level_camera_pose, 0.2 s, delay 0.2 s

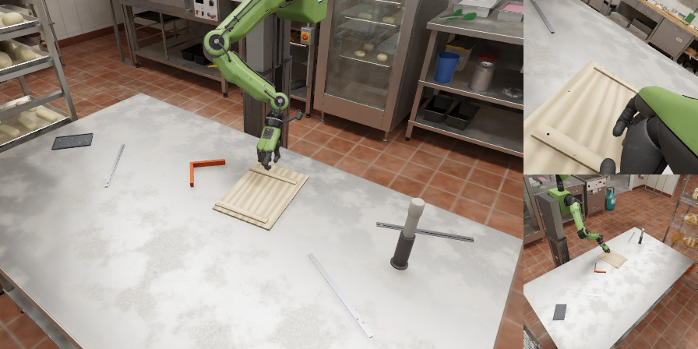R 37 795 1131, 9 99 -8, -47 -3 -88, 18, tips 16 23 107, 17 70 108, 7 44 74, -10 40 66. Base. Camera 845, 0 59 81, 100 0 0
R509699533509599492453497412018t500500500i500500500m500500500r500500500 B500500500

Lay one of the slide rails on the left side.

R509699533508599492453497412018t500500501 B500500499
